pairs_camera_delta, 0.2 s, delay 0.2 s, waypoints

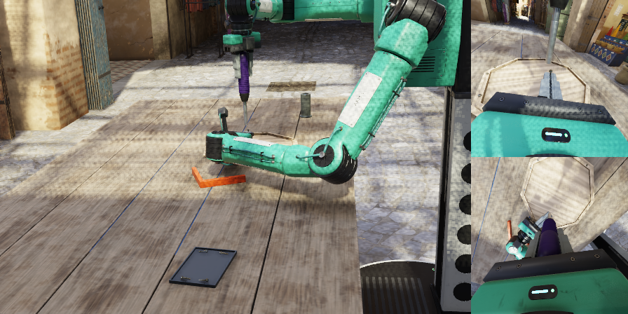R 25 -259 1833, 5 95 31, 81 -22 54, 33. L 37 -69 1878, 42 -19 89, 91 9 -41, 2. Base. Camera 589, -5 -95 -31

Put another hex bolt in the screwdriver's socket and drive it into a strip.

R: position x=+5 y=+7 z=-2 rotation rx=-0.6 ry=-0.1 rz=+0.3 grip=-10 | L: position x=+1 y=+1 z=+1 rotation rx=-0.8 ry=-0.2 rz=-0.1 grip=-2 | base forward=-1 left=+1 turn_left=+0.0
